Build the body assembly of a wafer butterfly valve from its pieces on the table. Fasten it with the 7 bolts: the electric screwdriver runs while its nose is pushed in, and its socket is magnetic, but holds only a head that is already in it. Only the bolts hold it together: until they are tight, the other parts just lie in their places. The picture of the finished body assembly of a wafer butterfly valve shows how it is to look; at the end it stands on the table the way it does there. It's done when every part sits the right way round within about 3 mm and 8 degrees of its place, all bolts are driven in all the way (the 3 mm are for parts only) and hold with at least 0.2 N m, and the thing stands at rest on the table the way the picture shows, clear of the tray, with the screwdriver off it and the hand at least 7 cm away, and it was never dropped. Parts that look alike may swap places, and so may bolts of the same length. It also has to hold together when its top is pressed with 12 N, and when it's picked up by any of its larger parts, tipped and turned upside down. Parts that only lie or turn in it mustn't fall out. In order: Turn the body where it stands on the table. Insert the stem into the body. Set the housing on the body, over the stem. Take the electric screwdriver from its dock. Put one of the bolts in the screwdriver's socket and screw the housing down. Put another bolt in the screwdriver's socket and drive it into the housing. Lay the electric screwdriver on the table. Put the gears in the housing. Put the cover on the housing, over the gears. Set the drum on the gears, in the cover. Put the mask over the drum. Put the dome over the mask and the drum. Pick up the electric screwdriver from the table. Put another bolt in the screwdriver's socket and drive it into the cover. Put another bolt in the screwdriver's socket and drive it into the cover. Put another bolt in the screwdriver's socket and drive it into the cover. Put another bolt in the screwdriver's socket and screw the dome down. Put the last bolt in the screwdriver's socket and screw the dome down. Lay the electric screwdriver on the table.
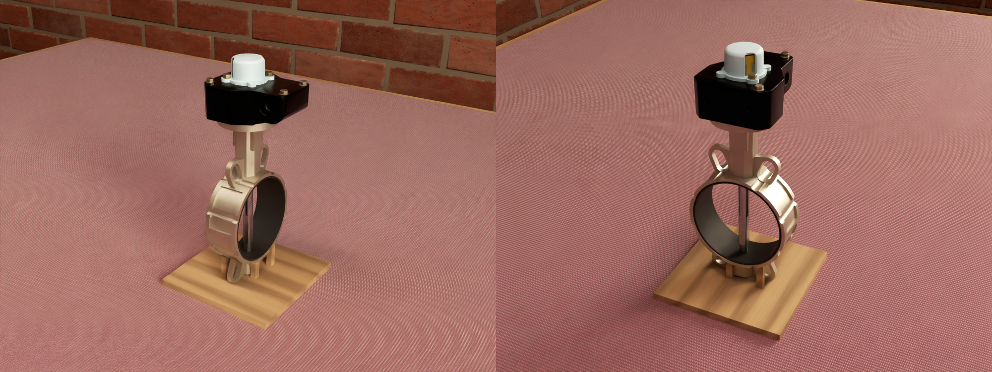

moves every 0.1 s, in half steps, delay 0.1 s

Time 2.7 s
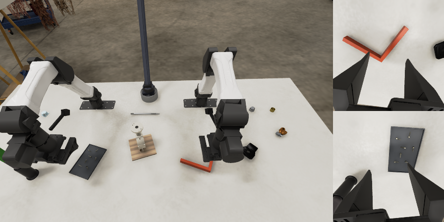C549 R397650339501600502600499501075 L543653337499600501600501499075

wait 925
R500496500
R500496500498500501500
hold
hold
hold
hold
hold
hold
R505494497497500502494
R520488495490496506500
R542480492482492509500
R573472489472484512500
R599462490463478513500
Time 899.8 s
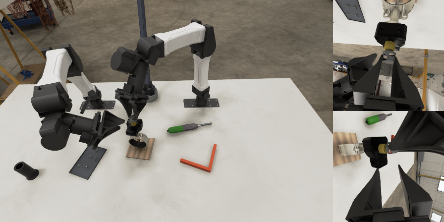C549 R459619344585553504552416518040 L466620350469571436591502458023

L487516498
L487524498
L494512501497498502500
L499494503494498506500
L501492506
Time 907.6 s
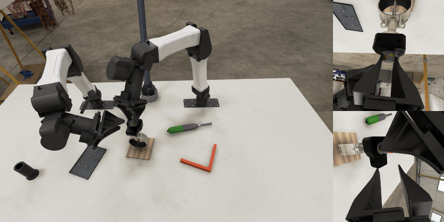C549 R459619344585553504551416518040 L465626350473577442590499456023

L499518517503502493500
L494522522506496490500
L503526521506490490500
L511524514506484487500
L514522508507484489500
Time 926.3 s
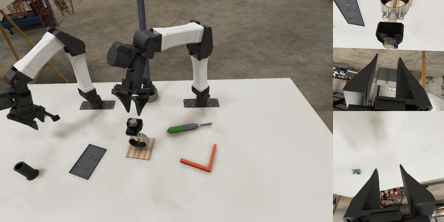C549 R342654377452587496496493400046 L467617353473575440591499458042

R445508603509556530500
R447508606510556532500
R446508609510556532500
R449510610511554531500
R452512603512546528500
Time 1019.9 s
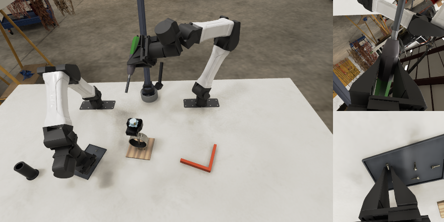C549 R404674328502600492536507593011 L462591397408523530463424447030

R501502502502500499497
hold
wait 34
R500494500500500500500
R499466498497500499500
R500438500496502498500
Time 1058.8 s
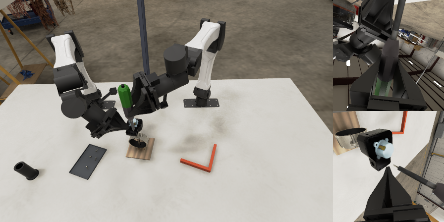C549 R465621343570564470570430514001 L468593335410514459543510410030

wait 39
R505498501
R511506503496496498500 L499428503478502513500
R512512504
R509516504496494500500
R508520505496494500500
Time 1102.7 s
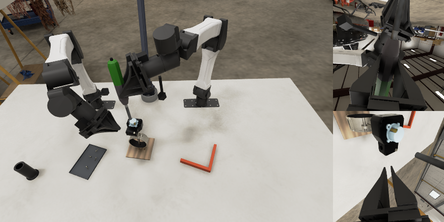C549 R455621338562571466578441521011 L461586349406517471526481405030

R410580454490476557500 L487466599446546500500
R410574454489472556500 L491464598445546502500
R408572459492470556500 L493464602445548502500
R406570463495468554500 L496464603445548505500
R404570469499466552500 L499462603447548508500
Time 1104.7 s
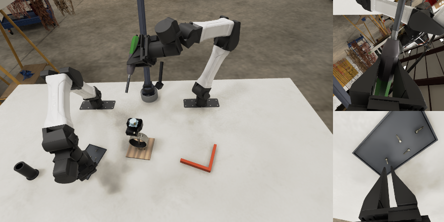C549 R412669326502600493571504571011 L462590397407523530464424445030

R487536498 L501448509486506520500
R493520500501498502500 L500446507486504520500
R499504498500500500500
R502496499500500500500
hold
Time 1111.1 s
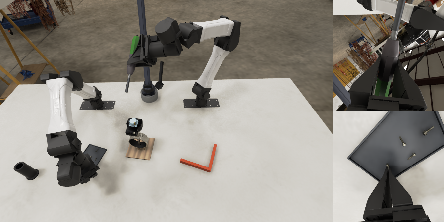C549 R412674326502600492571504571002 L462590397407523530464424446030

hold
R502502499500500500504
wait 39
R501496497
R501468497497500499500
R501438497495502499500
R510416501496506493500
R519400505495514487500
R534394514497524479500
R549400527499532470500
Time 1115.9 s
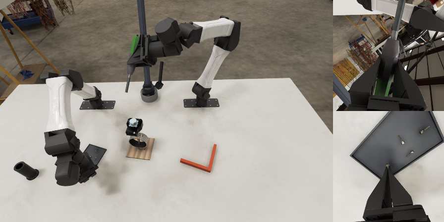C549 R413670325502600492571504570002 L462590397407523530464424446030

R560418546506538466500
R568438559513542464500
R572448562515544463500
R573452559516546460500
R576454553515544459500
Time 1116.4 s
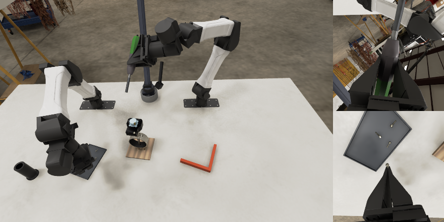C549 R420658330516598492582491556002 L462590397407523530464424446030

R579454543514544457500
R578450542514544457500
R579450546519544458500
R576448550522542459500
R575446551524542458500
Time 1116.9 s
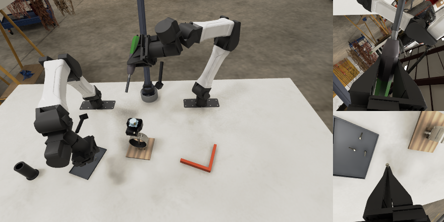C549 R430653337533594495589470534002 L462590397407523530464424446030

R573444552526540459500
R571444553528540458500
R568440552529538459500
R567438551531536458500
R566434552534534459500
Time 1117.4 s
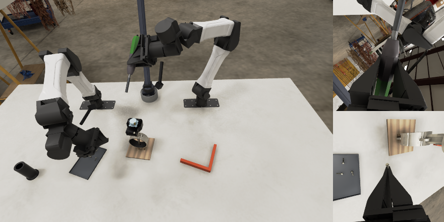C549 R439647345550586499586450508002 L462590397407523530464424446030

R564430553535534461500
R562428556537532461500
R560426557539530460500
R555422558540528462500
R554420559542528461500
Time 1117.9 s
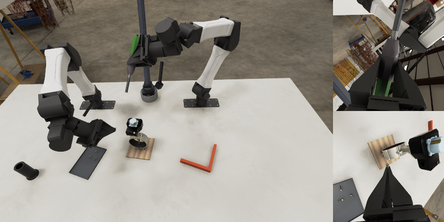C549 R447638353565576504575436482002 L462590397407523530464424446030

R550418561545526462500
R548414565546524463500
R545412568546520463500
R541412569543516467500
R536418567535512472500
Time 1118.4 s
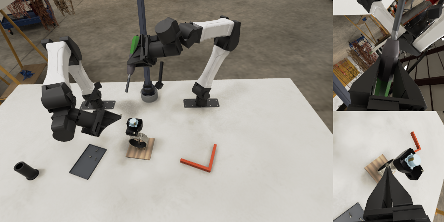C549 R454627363578562510559432456002 L462590397407523530464424446030

R527424565529508478500
R521436562524506486500
R514448559520504490500
R509460550
R506470541513500495500
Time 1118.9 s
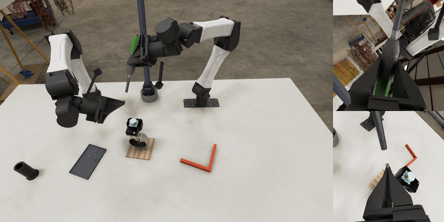C549 R458616372585552513549434444002 L462590397407523530464424446030

R505478532
R503484524507500496500
R503490512503500498500
R502494503499500498500
R502496499
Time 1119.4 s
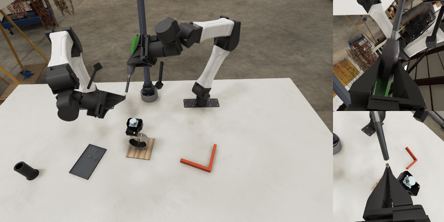C549 R458613375585551514548435442002 L462590397407523530464424446030

hold
hold
hold
R503494501
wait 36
R504494502
R506494506501498495500
R511492510505496492500
R510482513
R509474515508494493500
R508474516
R506474515
R507474512
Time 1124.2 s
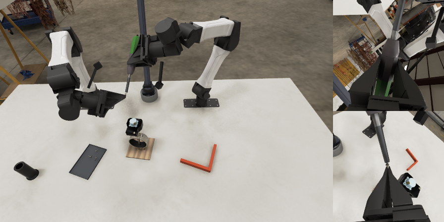C549 R459613376585550515548435441002 L462590397407523530464424446030

R509476511503496493500
R507474512
R507474512504496491500
R507474512
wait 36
L499446505
R508482509500496493500 L498450501485502518500
R509488507497496495500 L499456494486500515500
R510486508499496494500 L497462488488496514500
R512482512500496493500 L497468483488494512500
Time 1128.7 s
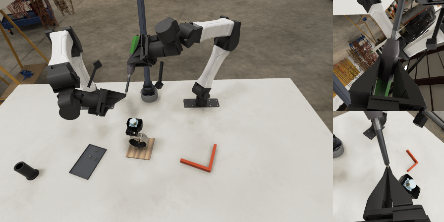C549 R459612377586549516548435441002 L462590397407523530464424446030

R512480512502496492500 L496470486
L496470486
R509484515501498495500
R509488518501500497500
R509488518500502500500
R507490519498504504500
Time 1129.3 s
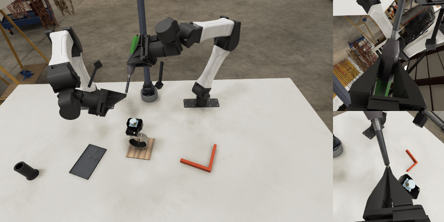C549 R460612377586549516548435441002 L462590396407523529464424446030

R504488519496506505500
R504486519495506508500
R504484519494506506500
R502482520495506503500 L496468489488496512500
hold
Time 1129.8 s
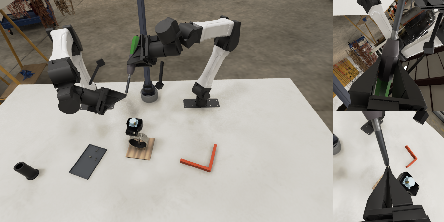C549 R460612377584554510549435441002 L462591396407523529464424446030

R503482521
R505480525501498495500 L497472483490494511500
R507476528502494492500 L497480479491492508500
R508472533504492491500 L497484476490490506500
R509470534504492488500 L496486474491488505500
L496488474492486507500
L495486475494482510500
L495486475495480515500
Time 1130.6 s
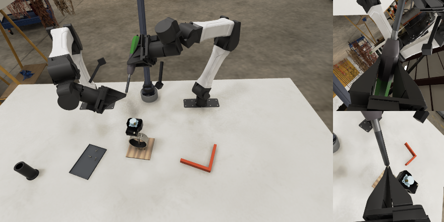C549 R460611377583556506548435441002 L462590396407523529464424446030

R507470535 L495486475497476518500
L495484473499474522500
L495482473502472522500
L494482471503470524500
L495482473504468526500
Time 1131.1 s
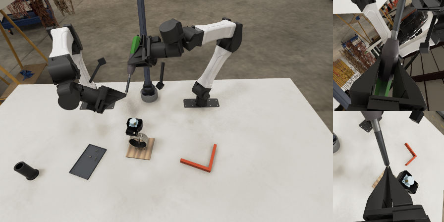C549 R460611377583556507548435441002 L463590396404517524473423443030

L497482472505466527500
L499482470507466528500
L500482472507466528500
L501482471510466529500
L502482473510466529500
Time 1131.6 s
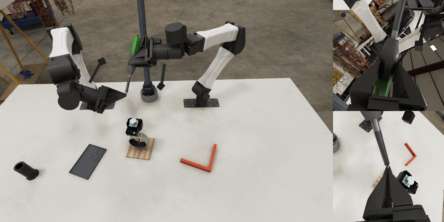C549 R460611377583556507548435442002 L463590396401506515486422439030

L503482475509468527500
L505484474511468526500
L505484474510470524500
L506486475510472524500
L506486475509474523500
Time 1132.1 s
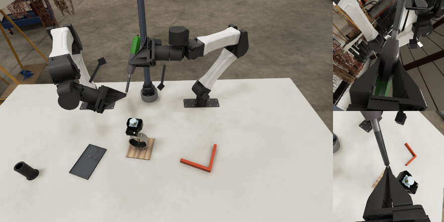C549 R460611377583556507548435442002 L463590396400494504502425434030

R506478529504494491500 L509478480506480522500
R504484523501496495500 L509468488502486522500
R503490517501498497500 L510454494497492523500
R502496511498500501500 L512442500494496525500
R502498508 L513440502494496525500
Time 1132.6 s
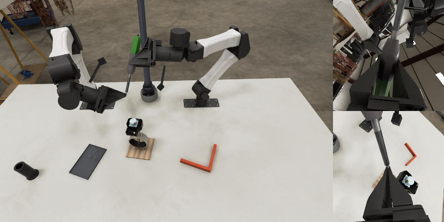C549 R460611377583556507548435441002 L463589396401488499510427433030

R502498508
L512440504
hold
L513440502491498524500
hold
hold
hold
L512440504
hold
hold
hold
hold
hold
hold
hold
hold
hold
L512440504
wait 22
R503488512500498496500 L512448497491496520500
R504480514502496492500 L510456489493494516500
R505472520504494488500 L510466485494492510500
R507468524506492487500 L508474481495490508500
R506466526505492485500 L507482480497488507500
R507464528507490484500 L507486477499488505500
R506462529 L508488479500486507500
L509488480503482512500
L511488479505480516500
L512486481507476519500
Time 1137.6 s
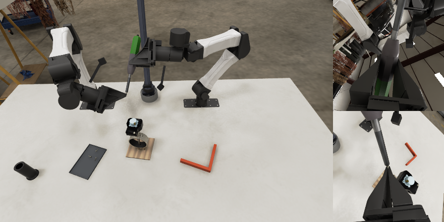C549 R460611377583556506548435441002 L463589396401488497511427432030

L513486478507474524500
R507462528 L514484477510472524500
L516484476511470526500
L518484475512468528500
L515488475512468528500
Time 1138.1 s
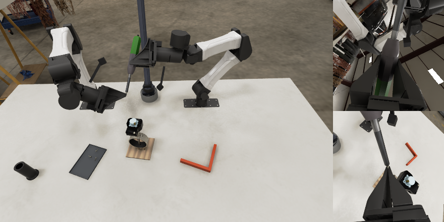C549 R460611377583556507549435441002 L463589396402481491520430432030

L512494474514468527500
L511496472514466527500
L513496471513466525500
L513498471513466525500
L517498474513468525500
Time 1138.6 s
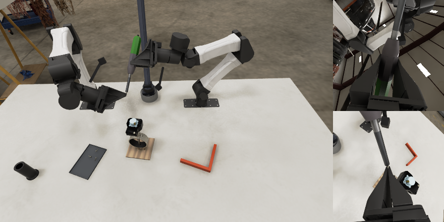C549 R460611377583556507549436441002 L463589396407471480535435432030

L517498474512468523500
L516500476511470522500
L516502476510472520500
L516502476509474518500
R505470520503492486500 L515496482508480516500
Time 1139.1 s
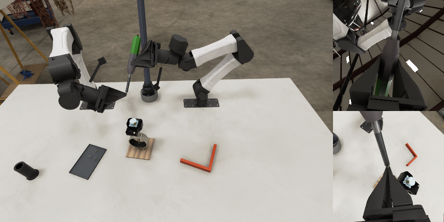C549 R460611377583556507549436441002 L464589396413462469548443433030

R504478514501494490500 L515486486503486517500
R502484508500496493500 L515474494501492518500
R501490502498498497500 L518464499499496522500
R500492500 L516460500
hold
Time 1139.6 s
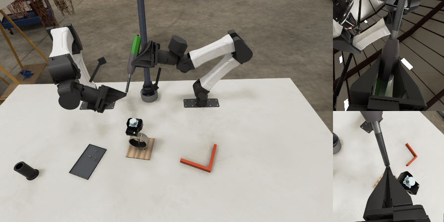C549 R460611377583556507549436441001 L464589395416459465554447434030

hold
R501490502498498497500
L518462499
hold
hold
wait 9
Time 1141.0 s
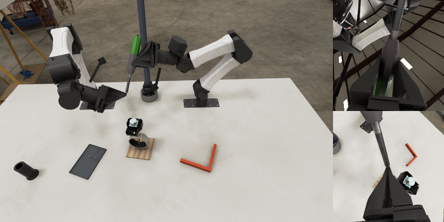C549 R459611377583556507549436441001 L464589395416458465554447434030

hold
hold
hold
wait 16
R501492502
hold
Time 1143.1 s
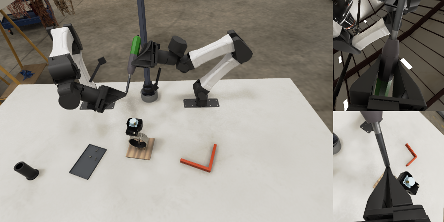C549 R460611377583556507549435441001 L464589395416458464554447435030

hold
hold
hold
hold
hold
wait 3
